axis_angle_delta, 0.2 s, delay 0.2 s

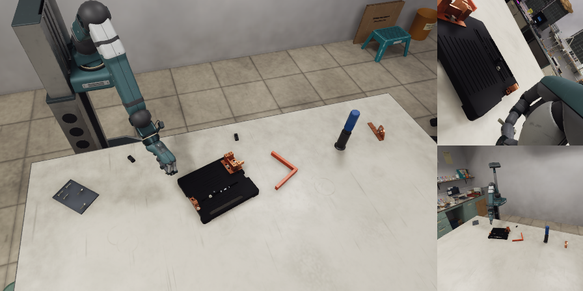R 283 -570 66, -9 -24 -97, 55 -82 15, 0, tips 19 39 106, 19 53 108, 6 45 63. Base. Camera 290 -1282 1047, 17 62 -76, 97 -26 0

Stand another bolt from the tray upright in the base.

position: 4.4 -2.5 -0.6; rotation: 0.40 -0.78 -0.48 7.1; thumb: 0.2 1.0 -0.6; index: 0.1 -0.9 -0.6; middle: 0.0 0.0 0.0
